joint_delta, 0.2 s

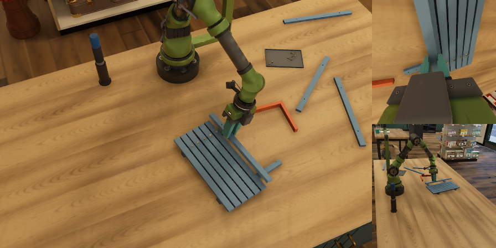R joints 10 29 29 112 -58 61 17, 390 30 62, 5 -30 -95, 18 -94 30, 21. Camera 1026 -385 1171, -53 22 -82, 38 92 -1

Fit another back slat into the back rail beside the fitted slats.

R499501499502498496505497
